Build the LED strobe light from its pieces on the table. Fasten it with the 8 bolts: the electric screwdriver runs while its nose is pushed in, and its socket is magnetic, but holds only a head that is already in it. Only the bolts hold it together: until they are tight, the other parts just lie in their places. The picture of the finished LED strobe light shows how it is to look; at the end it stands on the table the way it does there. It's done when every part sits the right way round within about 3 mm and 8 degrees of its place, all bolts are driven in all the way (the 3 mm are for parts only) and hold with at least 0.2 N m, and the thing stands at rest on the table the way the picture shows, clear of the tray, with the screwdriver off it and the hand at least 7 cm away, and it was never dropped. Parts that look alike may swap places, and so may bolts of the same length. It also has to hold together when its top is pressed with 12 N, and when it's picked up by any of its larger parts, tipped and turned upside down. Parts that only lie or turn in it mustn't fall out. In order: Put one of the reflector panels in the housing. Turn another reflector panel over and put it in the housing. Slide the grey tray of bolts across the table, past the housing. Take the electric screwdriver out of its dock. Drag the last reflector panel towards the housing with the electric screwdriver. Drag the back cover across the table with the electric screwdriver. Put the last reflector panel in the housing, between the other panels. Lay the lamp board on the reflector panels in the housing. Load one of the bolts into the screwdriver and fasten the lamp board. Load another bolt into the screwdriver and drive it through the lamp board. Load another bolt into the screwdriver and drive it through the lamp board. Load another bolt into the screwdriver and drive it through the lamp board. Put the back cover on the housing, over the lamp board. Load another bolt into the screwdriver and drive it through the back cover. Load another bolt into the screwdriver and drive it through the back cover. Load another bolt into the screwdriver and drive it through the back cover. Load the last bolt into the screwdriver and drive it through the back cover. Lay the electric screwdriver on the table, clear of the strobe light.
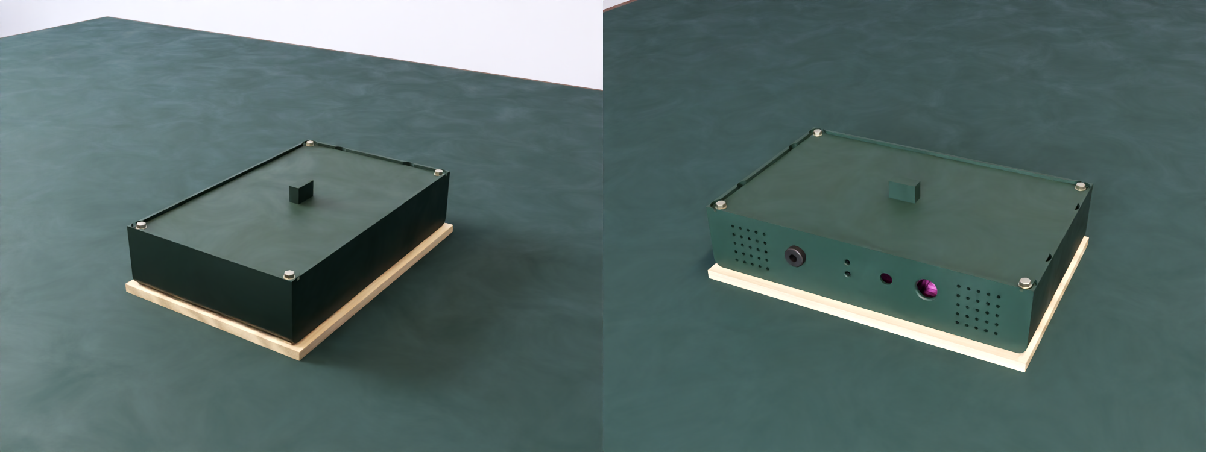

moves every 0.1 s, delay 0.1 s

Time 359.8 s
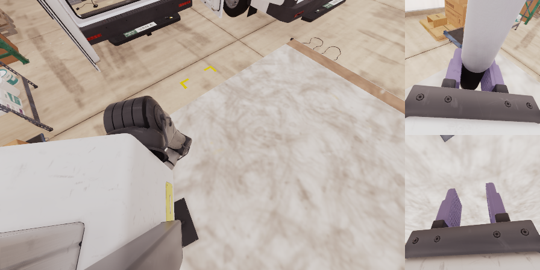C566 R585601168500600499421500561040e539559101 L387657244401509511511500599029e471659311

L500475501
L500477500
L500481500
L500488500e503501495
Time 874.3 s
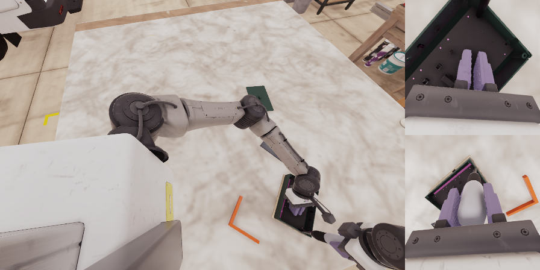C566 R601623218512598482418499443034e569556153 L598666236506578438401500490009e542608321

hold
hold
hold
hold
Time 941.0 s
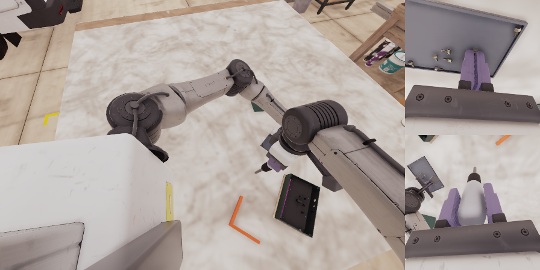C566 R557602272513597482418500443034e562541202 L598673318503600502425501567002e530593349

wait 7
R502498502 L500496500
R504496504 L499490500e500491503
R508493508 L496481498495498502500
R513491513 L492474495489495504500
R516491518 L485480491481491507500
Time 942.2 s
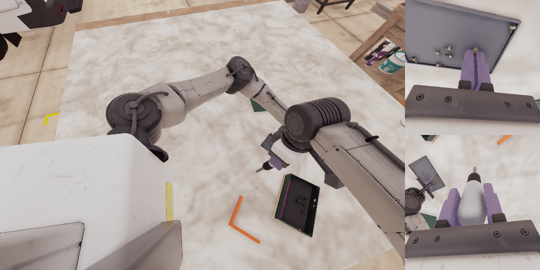C566 R559601273512597482418500443034e562541203 L597669318502600499425502566002e529590351

R518492520 L480489489475488508500
R513500515 L478495487472487509500
R507509507 L479495486471486510500
R502510502 L480494486471486510500
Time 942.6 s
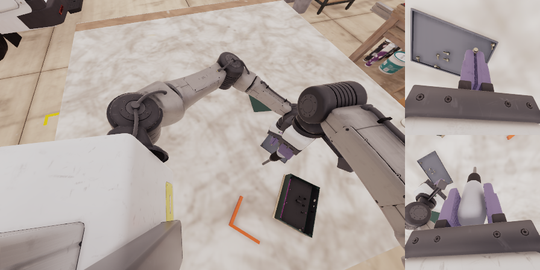C565 R566599281512598482418499443034e560543209 L589663313494594466415512551002e522592357

R500506500e500500501 L480493486471486509500
L480493487471486509500
L480492488471487509500
L481492488471487509500e476517508
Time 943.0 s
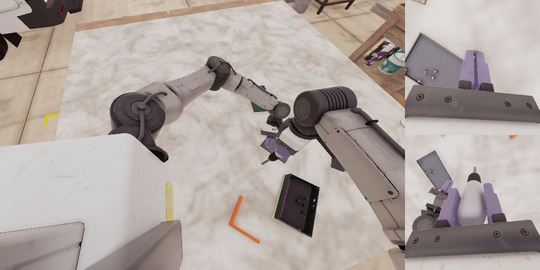C566 R566602281513598482418500443034e560545210 L581661308493570429405516525002e511600362

L481493488471487510500
L482493485472487510500e473525502
L484493482474487509500e470533497
L489497472480490506500e476535490
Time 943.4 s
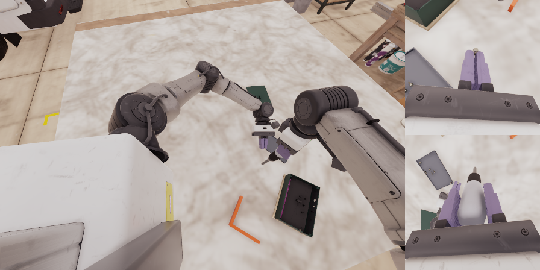C565 R566602281512598482418500443034e560544210 L572656301503530405400505498002e497611364

L495500463487494504500e486534484
L501501462e496528483
L503502469498499500500
L503502481
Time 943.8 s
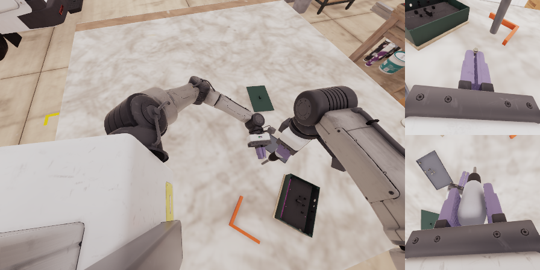C566 R566602281512597482418500443034e560544210 L570656289509515402400499490002e494621359

L501502492500500500500
L500501498
hold
hold
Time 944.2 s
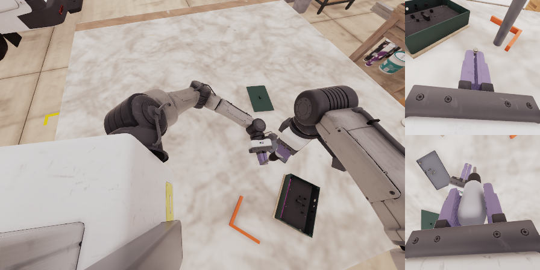C566 R566602281512598482418500443034e560544210 L571657283510514402401499490002e495624357

hold
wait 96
R504500501
R508501501
R511502501
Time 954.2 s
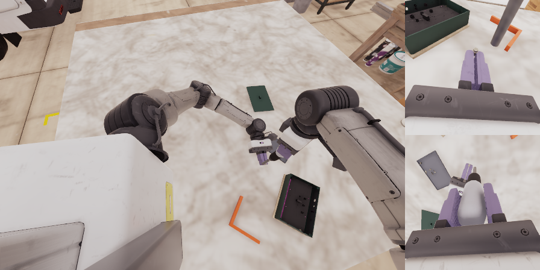C566 R567602281512598482418500443034e560544210 L570657283510514402401499490002e495623357

R513503501
R510504501
R504503501
R501503501
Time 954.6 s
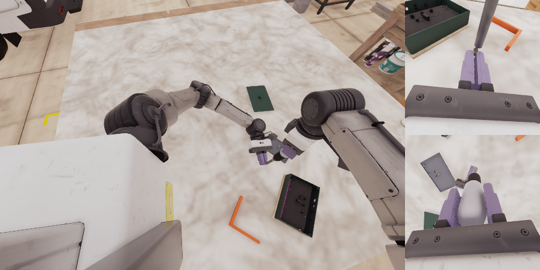C566 R571604282512598482418500443034e560547210 L570657283510514402401499490002e495623357

R500503501
R500502501 L501499500
R500501500
R500501500501492500500
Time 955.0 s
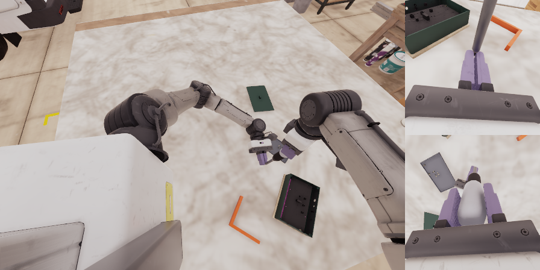C566 R572605282513597482418500443034e560547211 L570657283510515402401499490002e495623357

R501501500501482500500e502498495
R501501501500475501500
R501502501500473500500
R500502501500473500500
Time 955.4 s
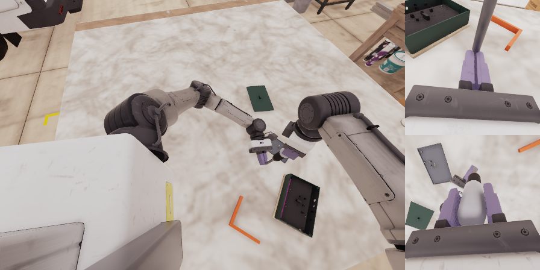C566 R572605282517598486436500423034e561547209 L571657283510515402401499490001e495623357

R501501501500473500500e503500492
R501501501500474501500
R501502500501474501500
R500502500501473500500e505501490
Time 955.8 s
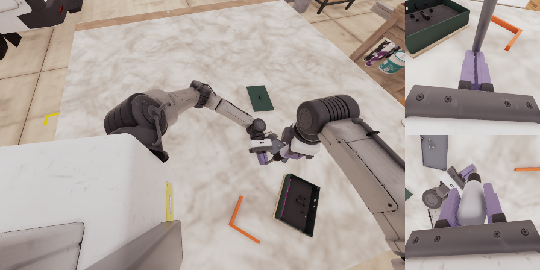C566 R573605283521598495476500403034e563547205 L571657283510515402401499490001e495623357

R500502500500473500500 L500499500
R500502501500473500500
R501502501500473501500
R500502501500473500500
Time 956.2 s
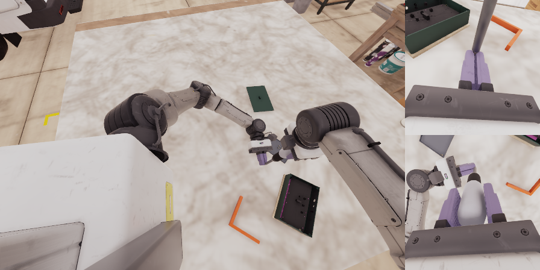C566 R573606283521598502511500401034e564548202 L571657283510515402401499490002e495624357

R500502501500474500500e503503492
R500502500500481500500
R500501500
hold
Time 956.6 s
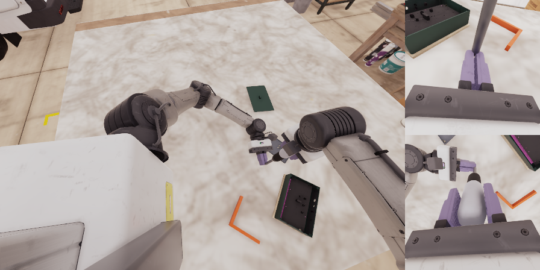C566 R573606284519598509542500409034e565550199 L571657283510515402401499490002e495623357

hold
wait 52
L500499500500500500515
L500499500500500500507
hold
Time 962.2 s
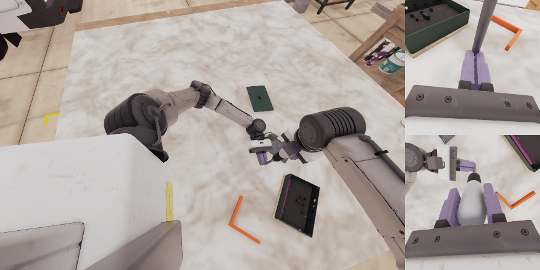C566 R573606284519598509542500409034e565550199 L570657283510515402401499490002e495623357

hold
hold
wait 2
R501498500
R501495500
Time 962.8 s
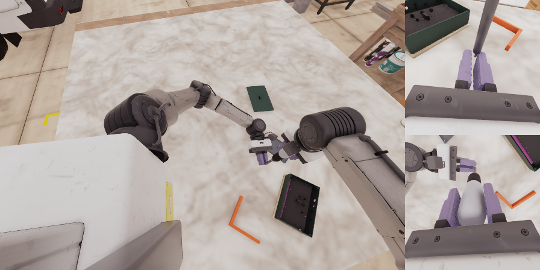C566 R573606284518598509541500409034e565550199 L571657283510515402401499490008e495623357

R501492500
R500489501
R500490501
R500493501
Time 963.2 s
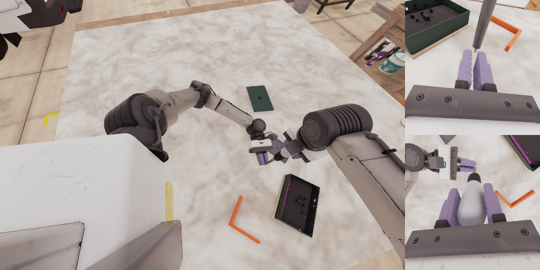C566 R573603284519598509541500409034e565548199 L570657283510515402401499490008e495623357

hold
hold
hold
hold
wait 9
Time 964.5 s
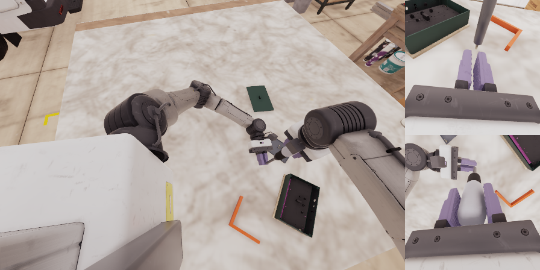C566 R573602284519598509541500409034e565548199 L570657283510515402401499490008e495623357

hold
hold
hold
hold
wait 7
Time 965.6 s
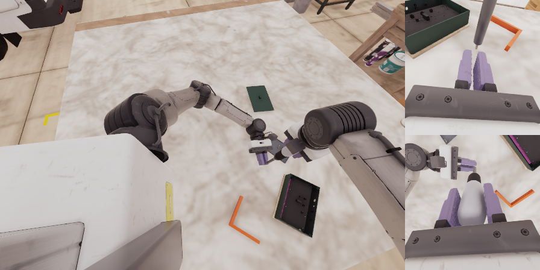C566 R573602284519598509541500409034e565548199 L570657283510515402401499490008e495623357

hold
hold
hold
hold
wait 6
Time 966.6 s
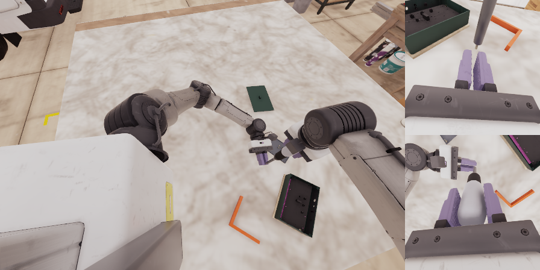C566 R573602284519598509541500409034e565548199 L570657283510515402401499490008e495623357

R502499499500502500500
R505500497500506500500
R512500493500512500500
R519501491500519500500
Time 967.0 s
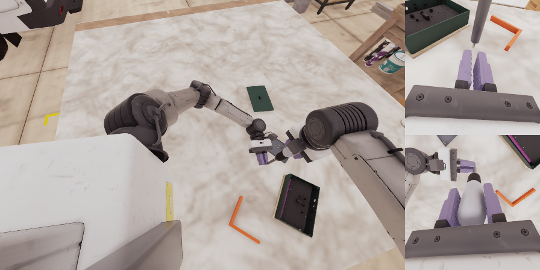C566 R574602283519598508536500407034e565548199 L570657283510515402401499490008e495623357

R524501488500525500500e500498498 L503499498500499500500
R526502487500528500500 L506498494500498500500
R528502486500529500500 L513496486502495500500
R528503486500530500500 L520495478503492501500
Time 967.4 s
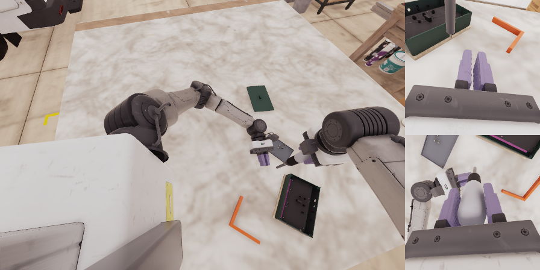C566 R584603278521598500499500400034e565548198 L572656281512515402401499488008e495623357

R528502486500530500500e500501501 L525493473504489501500
R527502487500529500500 L528492470504487501500
R527502487500529499500 L529492469505487501500
R526503486500530500500 L529490469505487501500
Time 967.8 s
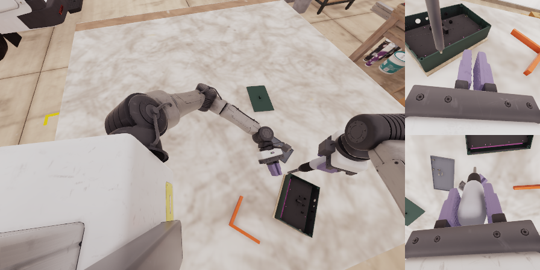C566 R596605272519598491456500410034e566549198 L583653269527521406404499472008e501624353

R526503486500530500500 L525491473504489501500
R526505487500528500500e499506508 L519494478503491501500
R520510491500521499500 L511497486502494501500
R512515496500513499500 L505498494
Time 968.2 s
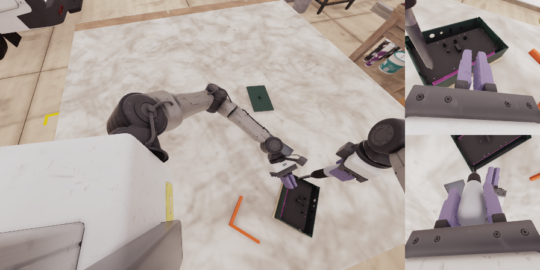C566 R607607266513598484423500437034e565552200 L592650258540527413409499458008e511620349

R505514499500506500500
R501508500
L501500500
hold
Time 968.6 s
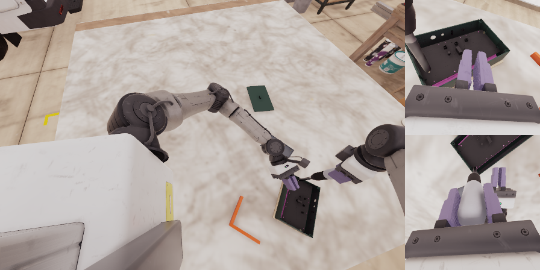C566 R609612265512598483418500443034e566556202 L593650258541527413410499457008e513619349

hold
hold
hold
hold
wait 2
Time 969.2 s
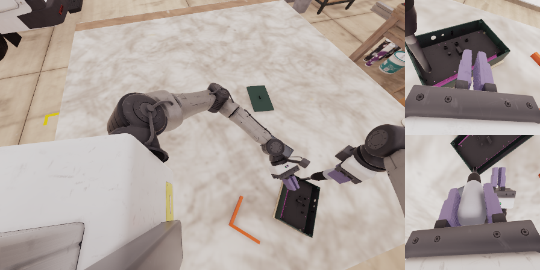C566 R609612265512598483418500443034e566556202 L593650258541527413410499457008e514619349

hold
hold
hold
hold
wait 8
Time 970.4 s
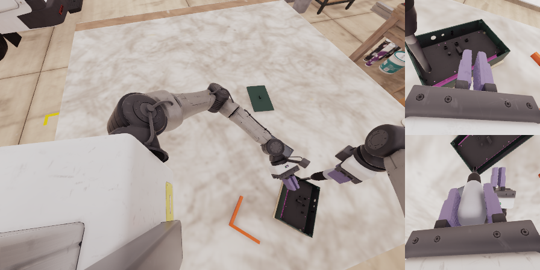C566 R609612265512598483418500443034e566556202 L593650258541527413410499457008e514619349

hold
hold
hold
hold
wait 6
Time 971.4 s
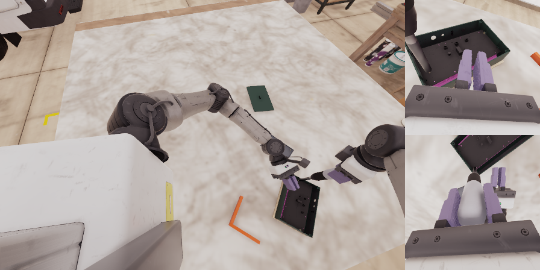C566 R609612265512598483418500443034e566556202 L593650258541527413410499457008e514619349

hold
hold
hold
hold
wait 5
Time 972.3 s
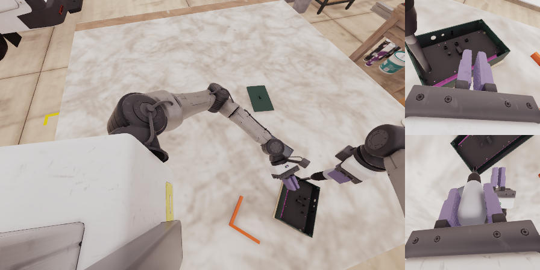C566 R609612265512598483418500443034e566556202 L593650258541527413410499457008e514619349

hold
hold
hold
hold
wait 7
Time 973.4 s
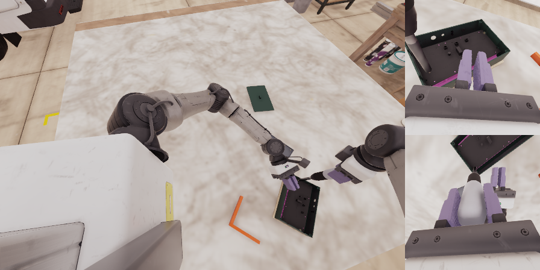C566 R609612265512598483418500443034e566556202 L593650258541527413410499457008e514619349

hold
hold
hold
hold
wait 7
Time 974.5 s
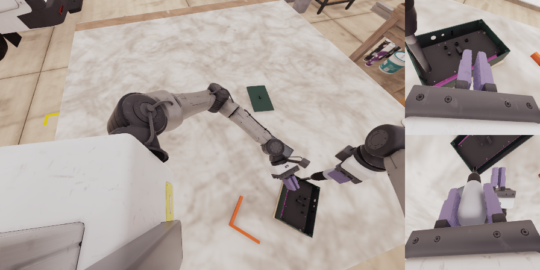C566 R609612265512598483418500443034e566556202 L593650258541527413410499457008e514619349

hold
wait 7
R500500501
R502503502 L501500498
R504507504 L503502495
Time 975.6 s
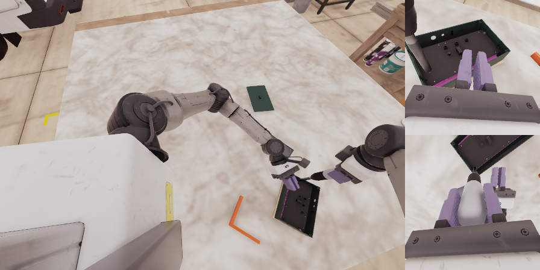C566 R609612265512598483418500443034e566557202 L593650257541527413410499457008e514619348

R505510505 L505506492
R505511505 L505510491
R504510504 L503513494
R502507502 L502513497
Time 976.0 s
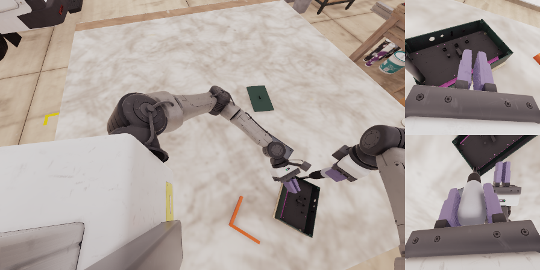C566 R610616267512598483418500443034e565560205 L595652255541527413410499457008e515621345

R501504501 L501510499
R500503500 L501505500
R500502500
R501501500
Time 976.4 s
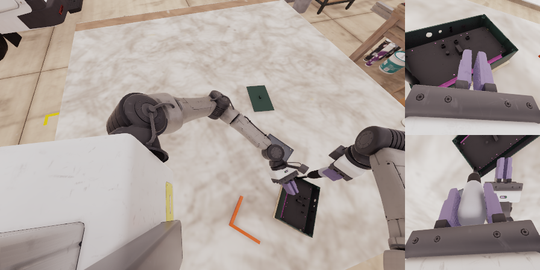C566 R611619267512598483418500443034e565562207 L595656254541527413410499457008e515624343

R500501500
R500501500
R500501500
hold
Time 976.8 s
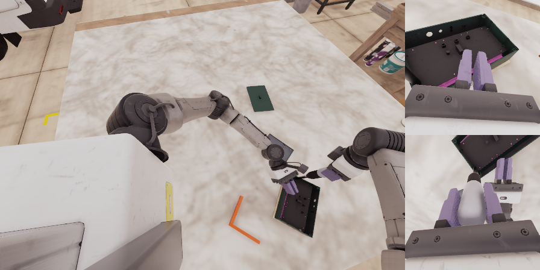C566 R611620267512598483418500443034e565563206 L595657254541527413410499457008e514625343

hold
hold
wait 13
R500501500
R500503500
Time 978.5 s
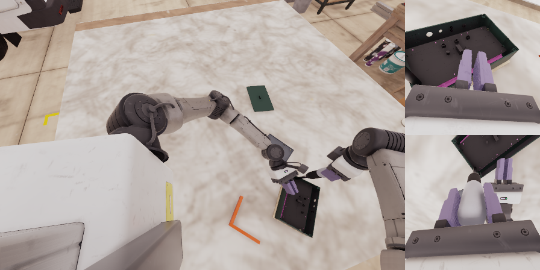C566 R611620267512598483418500443034e565563206 L595657254541527413410499457008e514624343

R500504500
R499505500
R499505500
hold
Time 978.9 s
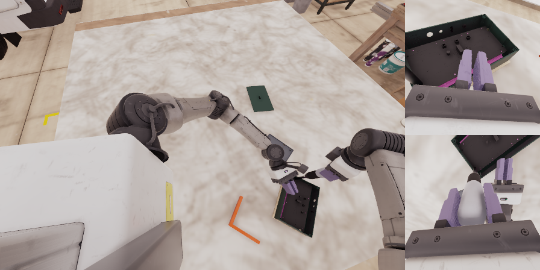C566 R610621267512598483418500443034e565563206 L595657254541527413410499457008e514625343

R500504500
hold
hold
R499504500
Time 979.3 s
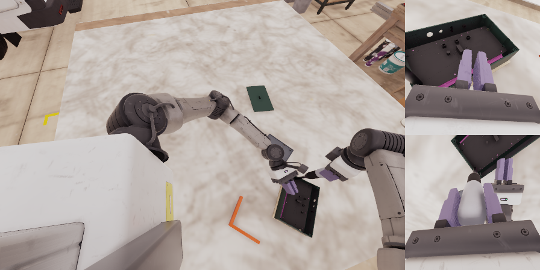C566 R611622267512598483418500443034e564564207 L595657254541527413410499457008e514625343

hold
R500504500
hold
hold
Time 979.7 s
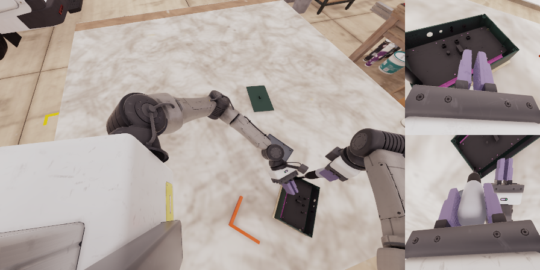C566 R611622267512598483418500443034e564564207 L595657254541527413410499457008e514625343

L500501500
R500504500 L500502500
hold
R500504500 L500502500
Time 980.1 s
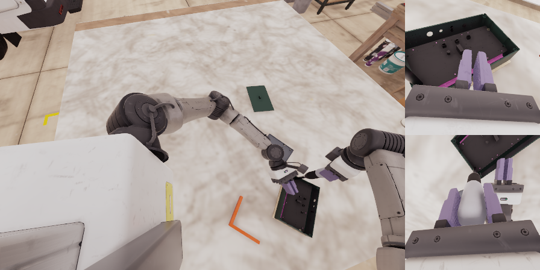C566 R611622267512598483418500443034e564564207 L595657254541527413410499457008e514625343

R500504500
R500505500
L499501500
L499502500
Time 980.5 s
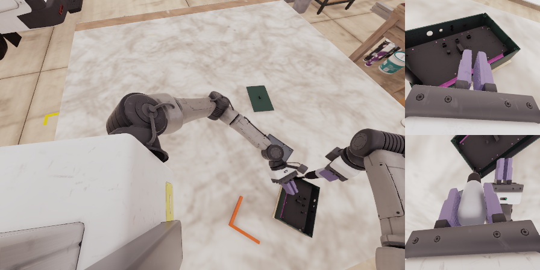C566 R611622267512598483418500443034e564564207 L595657254541527413410499457008e514625342

L499503500
hold
R500505500 L500502500
L500503500
